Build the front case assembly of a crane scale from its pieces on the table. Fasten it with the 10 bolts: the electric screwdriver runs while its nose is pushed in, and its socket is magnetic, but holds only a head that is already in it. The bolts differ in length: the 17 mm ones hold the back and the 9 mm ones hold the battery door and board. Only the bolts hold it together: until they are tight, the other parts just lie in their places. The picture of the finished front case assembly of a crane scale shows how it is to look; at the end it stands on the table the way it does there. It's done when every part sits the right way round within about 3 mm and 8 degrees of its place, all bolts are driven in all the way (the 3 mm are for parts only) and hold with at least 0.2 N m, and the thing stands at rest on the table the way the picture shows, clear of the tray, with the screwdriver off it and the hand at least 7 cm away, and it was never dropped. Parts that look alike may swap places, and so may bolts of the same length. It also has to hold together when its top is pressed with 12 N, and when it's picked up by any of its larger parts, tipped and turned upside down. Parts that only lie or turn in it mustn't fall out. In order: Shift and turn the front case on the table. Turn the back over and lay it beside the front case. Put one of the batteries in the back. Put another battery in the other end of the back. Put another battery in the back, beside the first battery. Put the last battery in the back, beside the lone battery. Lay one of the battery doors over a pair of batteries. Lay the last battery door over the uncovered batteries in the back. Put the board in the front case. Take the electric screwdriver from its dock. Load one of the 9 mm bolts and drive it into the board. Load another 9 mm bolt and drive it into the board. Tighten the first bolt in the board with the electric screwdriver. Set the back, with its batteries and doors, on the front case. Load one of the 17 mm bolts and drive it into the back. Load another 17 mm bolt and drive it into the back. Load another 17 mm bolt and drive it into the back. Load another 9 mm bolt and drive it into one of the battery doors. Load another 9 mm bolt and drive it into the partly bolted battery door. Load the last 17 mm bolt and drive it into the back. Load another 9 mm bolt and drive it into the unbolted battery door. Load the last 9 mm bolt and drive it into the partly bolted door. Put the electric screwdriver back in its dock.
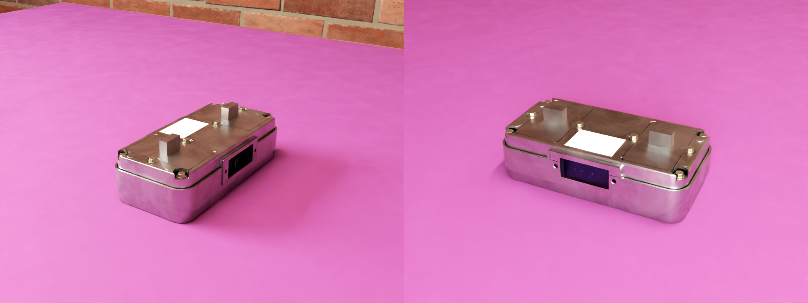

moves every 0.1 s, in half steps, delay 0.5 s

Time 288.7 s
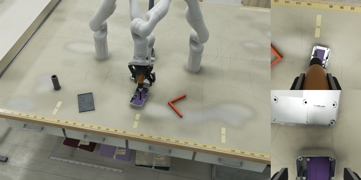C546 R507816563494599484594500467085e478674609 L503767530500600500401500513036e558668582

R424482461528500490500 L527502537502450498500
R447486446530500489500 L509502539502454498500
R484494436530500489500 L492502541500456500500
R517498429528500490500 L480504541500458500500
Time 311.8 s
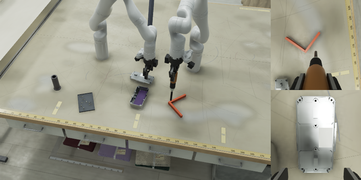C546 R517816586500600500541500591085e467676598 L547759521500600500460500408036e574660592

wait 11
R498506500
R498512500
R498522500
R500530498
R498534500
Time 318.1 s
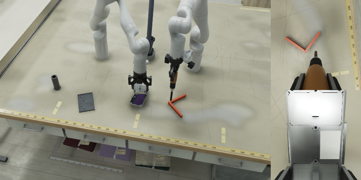C546 R501806543501600500599499486074e462677592 L547758521500600500460500408036e574660592

R500510500500500500500
hold
hold
hold
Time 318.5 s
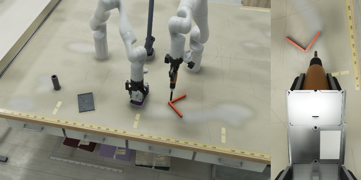C546 R497813536500600500594500467074e463683586 L547759521500600500460500408036e574660592

hold
hold
hold
hold
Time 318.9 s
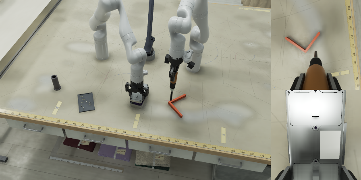C546 R497815536500600500594500467074e464684585 L547759521500600500460500408036e574660592

hold
hold
hold
hold
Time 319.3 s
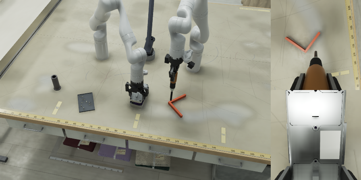C546 R498815536500600500594500467074e464684585 L547759521500600500460500408036e574660592

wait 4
R500502500500500498500
R502504500498500498500
R502506500496502499500
R502506500493500497500
R502508498493500497500
R500510498
R500508500498500498500
R498508502
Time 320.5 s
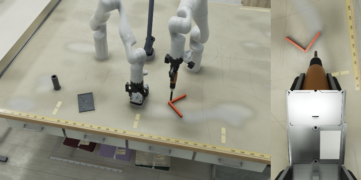C546 R498816536501600498594499467074e464684585 L547759521500600500460500408036e574660592

R501504504
R501500504502500502500
R499502504
R500504500505500503500
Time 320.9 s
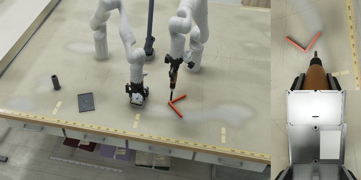C546 R498818536502600494594496467074e464683586 L547759521500600500460500408036e574660592

R500506500505500505500
R500504500505500503500
R500502498504500501500
R500504498506500499500
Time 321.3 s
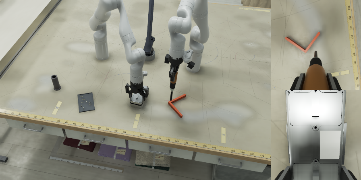C546 R498819536502600494594497467074e464683586 L547759521500600500460500408036e574660592

R500504498
R500502498503500497500
R500500500
hold
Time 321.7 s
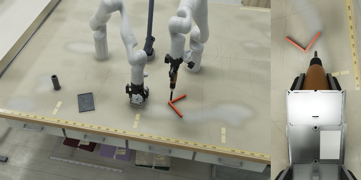C546 R498820536499600497594500467074e466685584 L547759521500600500460500408036e574660592

R500500500500500500500
hold
hold
hold
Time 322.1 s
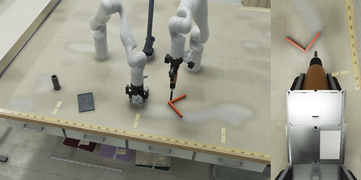C546 R498821536500600500594500467074e465687582 L547759521500600500460500408036e574660592

hold
hold
hold
hold
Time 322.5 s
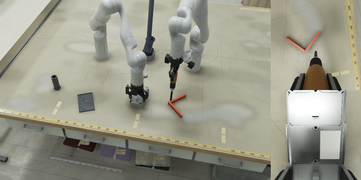C546 R498821536500600500594500467074e465687582 L547759521500600500460500408036e574660592

hold
hold
hold
hold
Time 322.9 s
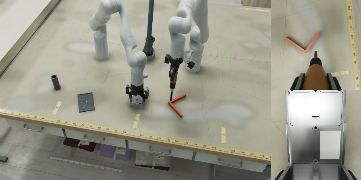C546 R498821536500600500594500467074e465687582 L547759521500600500460500408036e574660592

hold
hold
R500502500500500500514
hold
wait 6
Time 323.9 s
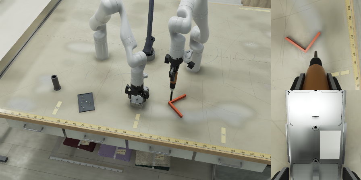C546 R498821536500600500594500467085e465687582 L547759521500600500460500408036e574660592

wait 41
R500494500 L495496503
R498484500 L487496507
R498466498 L473494516
R492450493500496500500 L457492528
R480446482500486500460 L439488538
R459460462500474498460 L426486545
R444482449502464498460 L418486549
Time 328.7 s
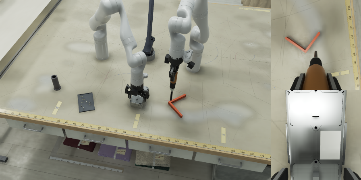C546 R498821536500600500594500467085e465687582 L547758521500600500460500408036e574660592

R438492442502460500500 L415486551
R441496443502460500500 L415486551
R441496445500460498460 L417486549e466508514
R441498447500460498460 L420488548
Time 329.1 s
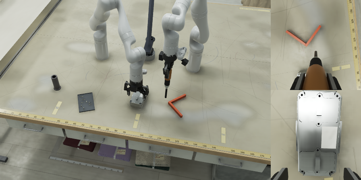C546 R496811534500600499596500471085e461683586 L538757526500600500460500408036e573659594

R442498451500460498463 L427488542
R442498457500458498500 L444486533
R439498464498458498500 L462492521
R440498476498458498500 L477494509
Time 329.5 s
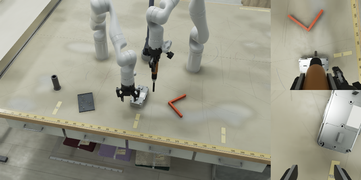C546 R484808523501600501600499499049e451685579 L520754537500600499460500408036e568660597

R439498485500458498500
R437498493500456498500
R438500505500456498500 L500498500
R438500516498454498500
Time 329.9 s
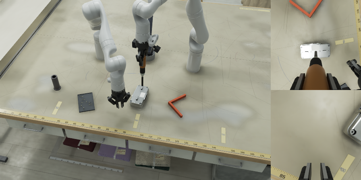C546 R471808512502600501595498530007e440690573 L504752546501600499460500408036e561662599

R438500526498454498500
R436500536498454498500
R437502549500452498500
R434500553497452497500e429482540
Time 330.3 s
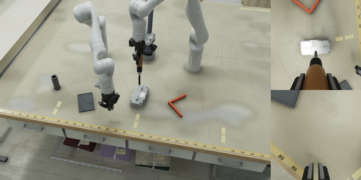C546 R458807508503600501581497559008e429692572 L502751547500600500460500408036e560662599

R434504562499452496500
R431506568500452498500
R435504569498452498500
R435504569498454498500
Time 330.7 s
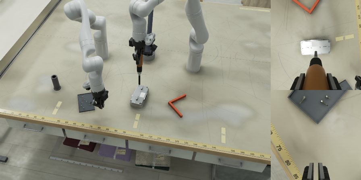C546 R444808513504600501556497583008e417689576 L501751547500600500460500408036e560662599

R435506567497454497500
R444516561499458496500
R453530549500468498500
R474538532500478500500
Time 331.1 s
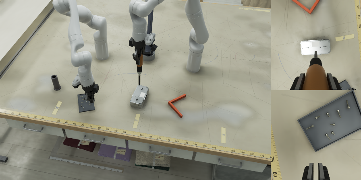C546 R430808526505600501523498597008e403684586 L502751547500600500460500408036e560662599

R485534516
R497522503
R498512502
hold
